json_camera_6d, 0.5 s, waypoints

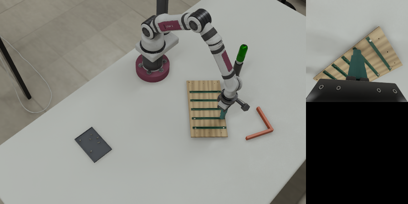R 313 64 1527, 1 55 83, -69 60 -39, 0. Camera 1345, 0 -55 -83
{"arm": {"position": [0.313, 0.064, 1.527], "rotation": [0.721, 0.575, -0.387, -0.693, 0.603, -0.395], "gripper": 0.000}}

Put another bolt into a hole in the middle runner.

{"arm": {"position": [0.306, 0.053, 1.523], "rotation": [0.715, 0.584, -0.385, -0.699, 0.595, -0.396], "gripper": 0.000}}
